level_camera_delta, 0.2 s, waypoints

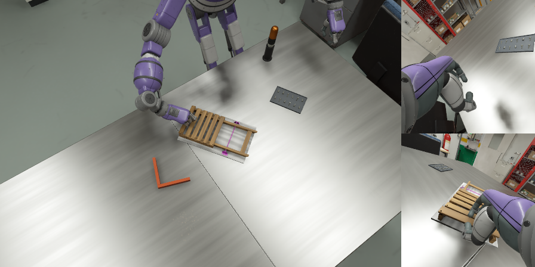R -88 1070 611, 27 95 15, 91 -20 -36, 6, tips 17 32 106, 18 61 108, 7 45 63, -10 43 56. L 542 959 952, 0 100 1, -32 -1 95, 16, tips 17 -25 107, 17 -68 108, 7 -43 74, -10 -40 66. Base. Camera 1100, -3 89 45, 100 3 0

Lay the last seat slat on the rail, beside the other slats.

R500501500500500500494t500505498i501495498m500500500r500500501 L500500500t500500500i500500500m500500500r500499500 B500500500
